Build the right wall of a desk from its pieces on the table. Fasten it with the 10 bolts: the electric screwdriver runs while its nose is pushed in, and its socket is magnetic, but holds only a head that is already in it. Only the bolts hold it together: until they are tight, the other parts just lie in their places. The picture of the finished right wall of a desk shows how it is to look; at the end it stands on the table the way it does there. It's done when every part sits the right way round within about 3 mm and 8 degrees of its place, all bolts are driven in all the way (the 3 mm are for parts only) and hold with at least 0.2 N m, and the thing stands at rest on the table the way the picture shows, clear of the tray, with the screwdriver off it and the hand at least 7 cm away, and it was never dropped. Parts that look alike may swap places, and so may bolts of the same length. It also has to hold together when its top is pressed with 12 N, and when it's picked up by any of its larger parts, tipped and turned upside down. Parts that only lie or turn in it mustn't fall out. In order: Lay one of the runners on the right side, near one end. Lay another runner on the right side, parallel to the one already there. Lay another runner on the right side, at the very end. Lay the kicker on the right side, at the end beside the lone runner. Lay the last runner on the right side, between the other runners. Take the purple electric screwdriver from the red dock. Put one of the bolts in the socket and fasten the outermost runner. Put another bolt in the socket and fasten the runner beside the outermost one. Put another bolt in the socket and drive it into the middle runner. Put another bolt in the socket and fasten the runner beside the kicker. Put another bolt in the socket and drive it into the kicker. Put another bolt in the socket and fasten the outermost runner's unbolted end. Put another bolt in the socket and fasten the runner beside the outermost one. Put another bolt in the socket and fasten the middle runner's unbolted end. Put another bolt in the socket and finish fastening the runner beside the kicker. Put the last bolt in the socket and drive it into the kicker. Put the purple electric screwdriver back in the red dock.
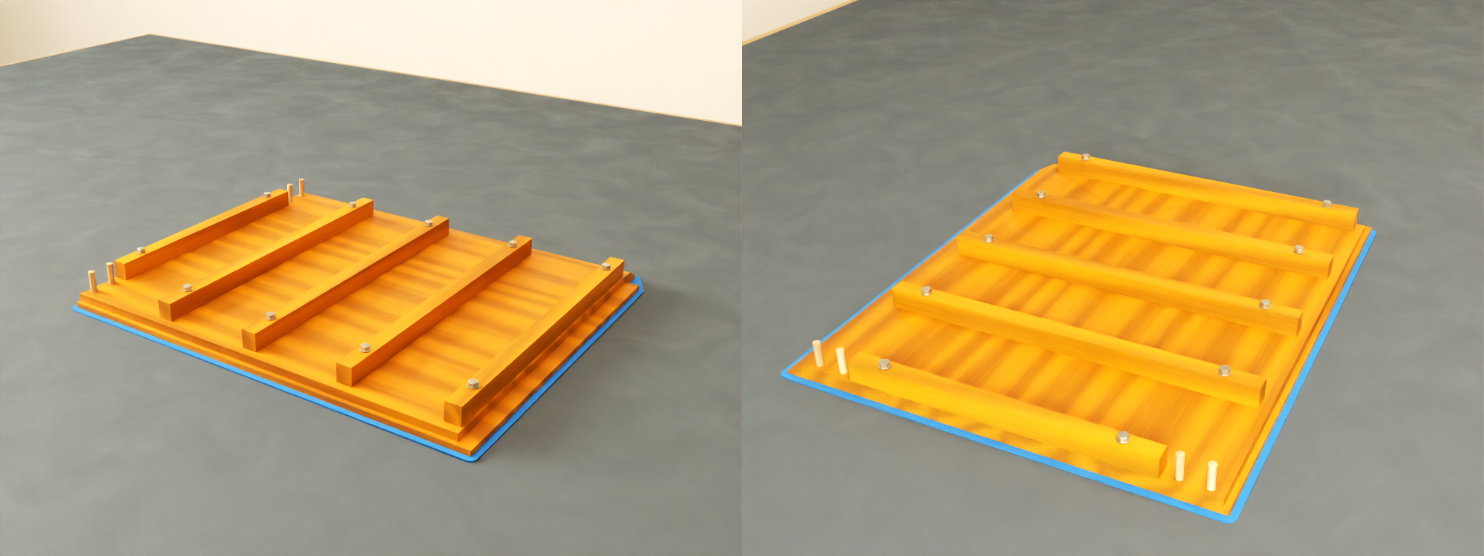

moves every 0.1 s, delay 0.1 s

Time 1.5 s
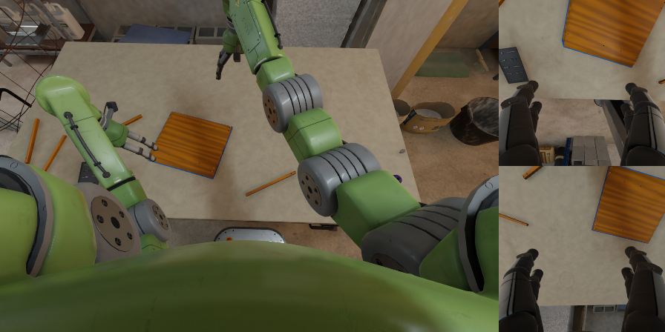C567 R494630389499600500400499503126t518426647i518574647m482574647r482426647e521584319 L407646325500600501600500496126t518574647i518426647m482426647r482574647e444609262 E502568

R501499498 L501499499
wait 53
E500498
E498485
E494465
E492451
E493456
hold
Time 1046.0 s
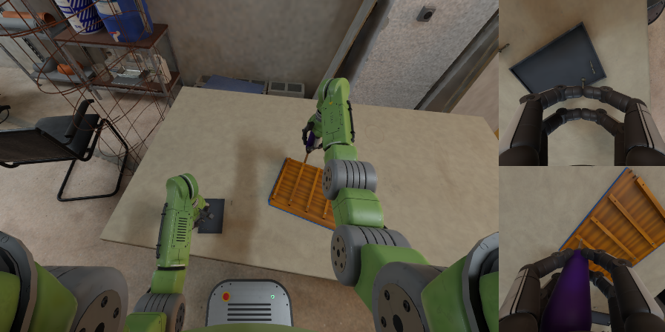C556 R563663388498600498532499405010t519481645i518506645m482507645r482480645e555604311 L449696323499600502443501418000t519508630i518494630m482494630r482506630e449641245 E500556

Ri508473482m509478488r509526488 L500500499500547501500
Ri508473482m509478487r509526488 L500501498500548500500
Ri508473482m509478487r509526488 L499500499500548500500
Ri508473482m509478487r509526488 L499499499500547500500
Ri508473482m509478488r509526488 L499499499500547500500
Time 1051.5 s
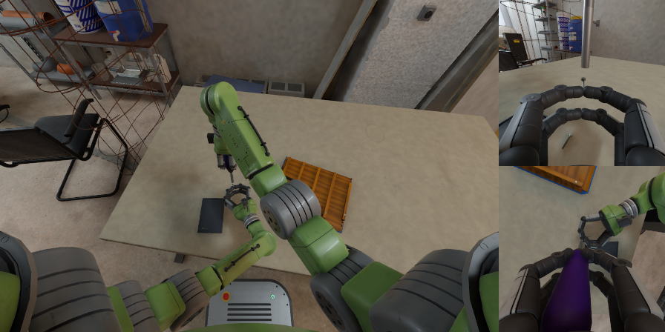C556 R482646355502600493495493400009t519481645i518506645m482507645r482480645e520601293 L483689353454509588589501547000t519508630i518495630m482494630r482506630e460643255 E500556

Ri508473483m508478488r510526488
Ri508473483m508478488r510526488
Ri508473483m508478488r510526488 Lt500498500
Ri508473483m508478488r510526488
Ri508473483m508478488r510526488
Ri508473483m508478488r510526488 Lt500498499
Ri508473483m508478488r510526488
Ri508473483m508478488r510526488
Ri508473483m508478488r510526488
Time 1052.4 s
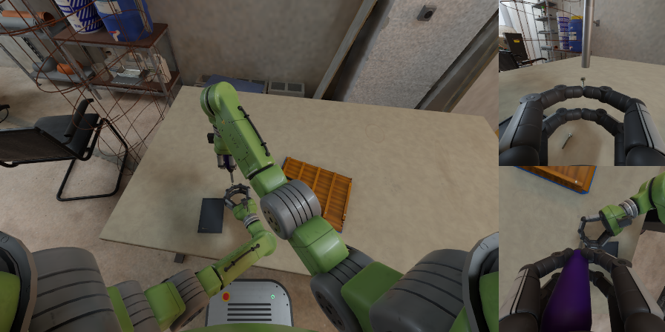C556 R482646355502600493495493400009t519481645i518506645m482507645r482480645e520601293 L483689353454509588588501547000t519507630i518495630m482494630r482506630e460643255 E500556

Ri508473483m508478488r510526488
Ri508473483m508478488r510526488
Ri508473483m508478488r510526488
Ri508473483m508478488r510526488
Ri508473483m508478488r510526488
Ri508473483m508478488r510526488
Ri508473483m508478488r510526488
Ri508473483m508478488r510526488
Ri508473483m508478488r510526488
Ri508474483m508478488r510526488
Ri508474483m508478488r510526488
Ri508473483m508478488r510526488
Ri508473483m508478488r510526488
Ri508474483m508478488r510526488
Ri508474483m508478488r510526488
Ri508474483m508478488r510526488
Ri508474483m508478488r510526488 L500497500
Ri508474483m508478488r510526488 L501495500
Ri508474483m508478488r510526488 L501494500
Ri508474483m508478487r510526488 L501494501
Ri508474483m508478487r510526488 L500495501
Ri508474483m508478488r510526488
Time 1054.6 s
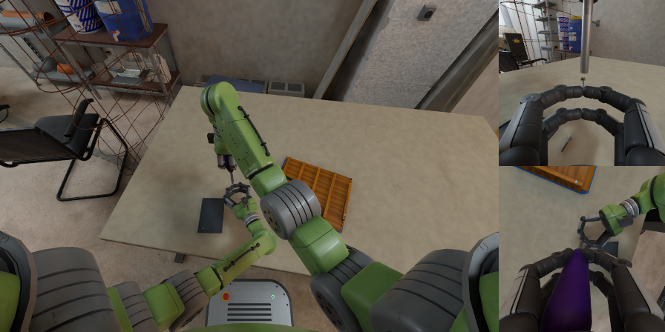C556 R482646355502600493495493400009t519481645i518506645m482507645r482480645e520601293 L483687353454509588588501547000t519507630i518495630m482494630r482506630e460643255 E500556

Ri508474483m508478488r510526488
Ri508474483m508478487r510526488
Ri508474483m508478487r510526488
Ri508474483m508478487r510526488
Ri508474483m508478487r510526488
Ri508474483m508478487r510526488
Ri508474483m508478487r510526488
Ri508474483m508478487r510526488
Ri508474483m508478487r510526488
Ri508474483m508478487r510526488
Ri508474483m508478487r510526488
Ri508474483m508478487r510526488
Ri508474483m508478487r510526488
Ri508474483m508478487r510526488
Ri508474483m508478487r510526488
Ri508474483m508478487r510526488
Ri508474483m508478487r510526488
Ri508474483m508478487r510526488
Ri508474483m508478487r510526488
Ri508474483m508478487r510526488
Ri508474483m508478487r510526488
Ri508474483m508478487r510526488
Ri508474483m508478487r510526488
Ri508474483m508478487r510526488
Ri508474483m508478487r510526488 L501499498
Ri508474483m508478487r510526488
Ri508474483m508478487r510526488 L501498498
Ri508474483m508478487r510526488
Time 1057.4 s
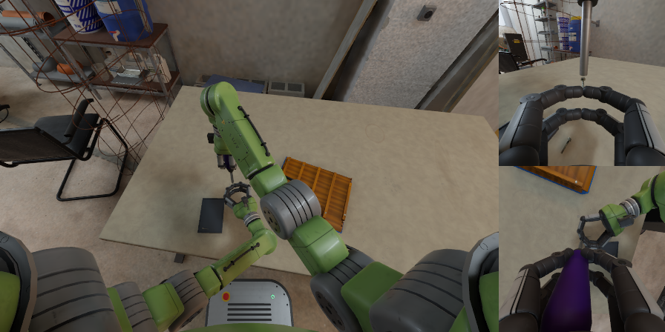C556 R482646355502600493495493400009t519481645i518506645m482507645r482480645e520601293 L483687353454509588588501547000t519507630i518495630m482494630r482506630e460643255 E500556

Ri508474483m508478487r510526488 L500497499
Ri508474483m508478487r510526488 L500497500
Ri508474483m508478487r510526488 L500497500
Ri508474483m508478487r510526488
Ri508474483m508478487r510526488 L500498499
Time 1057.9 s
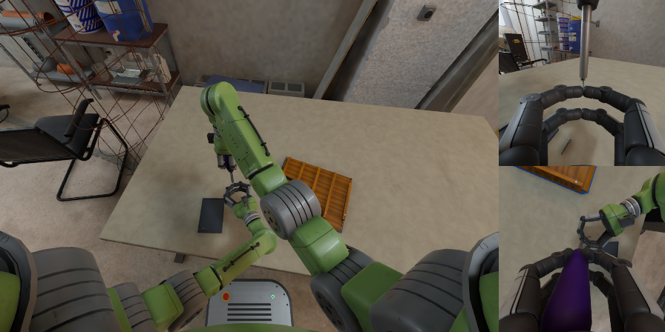C556 R482646355502600493495493400009t519481645i518506645m482507645r482480645e520601293 L483686353454509588588501547000t519507630i518495630m482494630r482506630e459643254 E500556

Ri508474483m508478487r510526488 Li500505497
Ri508474483m508478487r510526488 L501498499
Ri508474483m508478487r510526488 L501498499
Ri508474483m508478487r510526488
Ri508474483m508478487r510526488
Ri508474483m508478487r510526488
Ri508474483m508478487r510526488
Ri508474483m508478487r510526488
Ri508474483m508478487r510526488
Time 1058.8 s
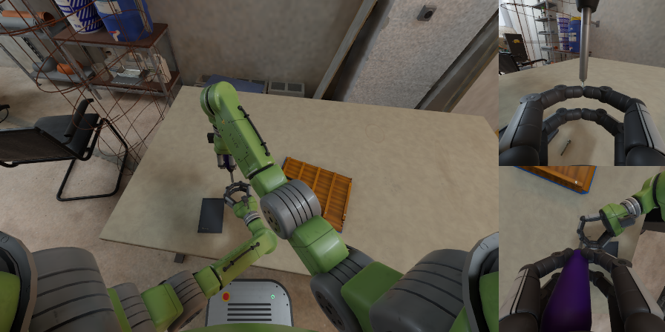C556 R482646355502600493495493400009t519481645i518506645m482507645r482480645e520601293 L483685353454509588588501547000t519507630i518495630m482494630r482506630e459643254 E500556

Ri508474483m508478487r510526488
Ri508474483m508478487r510526488
Ri508474483m508478487r510526488
Ri508474483m508478487r510526488
Ri508474483m508478487r510526488
Ri508474483m508478487r510526488
Ri508474483m508478487r510526488
Ri508474483m508478487r510526488
Ri508474483m508478487r510526488
Ri508474483m508478487r510526488
Ri508474483m508478487r510526488
Ri508474483m508478487r510526488
Ri508474483m508478487r510526488
Ri508474483m508478487r510526488
Ri508474483m508478487r510526488
Ri508474483m508478487r510526488
Ri508474483m508478487r509526488
Ri508474483m508478487r509526488
Ri508474483m508478487r509526488
Ri508474483m508478487r509526488
Ri508474483m508478487r509526488
Ri508474483m508478487r509526488 L500500499
Ri508474483m508478487r509526488 L500500498
Ri508474483m508478487r509526488 L501500498
Ri508474483m508478487r509526488 L501499498
Ri508474483m508478487r509526488
Ri508474483m508478487r509526488 L501498499
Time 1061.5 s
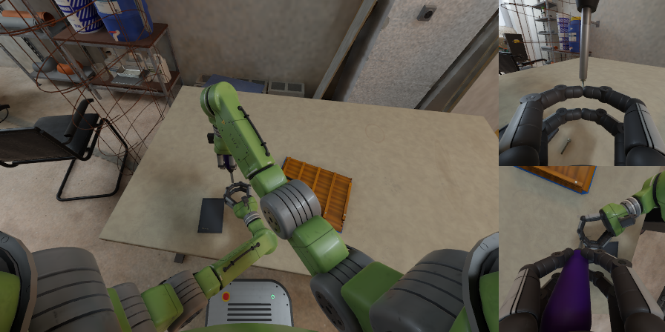C556 R482646355502600493495493400009t519481645i518506645m482507645r482480645e520601293 L483685353454509588588501547000t519507630i518495630m482494630r482506630e459643254 E500556

Ri508474483m508478487r509526488
Ri508474483m508478487r509526488
Ri508474483m508478487r509526488
Ri508474483m508478487r509526488
Ri508474483m508478487r509526488
Ri508474483m508478487r509526488
Ri508474483m508478487r509526488
Ri508474483m508478487r509526488
Ri508474483m508478487r509526488
Ri508474483m508478487r509526488
Ri508474483m508478487r509526488
Ri508474483m508478487r509526488
Ri508474483m508478487r509526488
Ri508474483m508478487r509526488
Ri508474483m508478487r509526488
Ri508474483m508478487r509526488
Ri508474483m508478487r509526488
Ri508474483m508478487r509526488
Ri508474483m508478487r509526488
Ri508474483m508478487r509526488
Ri508474484m508478487r509526488
Ri508474484m508478487r509526488
Ri508474484m508478487r509526488
Ri508474484m508478487r509526488
Ri508474484m508478487r509526488 Li500505496
Ri508474484m508478487r509526488
Ri508474484m508478487r509526488
Ri508474484m508478487r509526488 Lt500499500
Ri508474484m508478487r509526488
Ri508474484m508478487r509526488
Ri508474484m508478487r509526488 L501500499500499500500t500498499r500495497
Ri508474484m508478487r509526488 L501500499500496500500
Ri508474484m508478487r509526488 L501499499500494500500
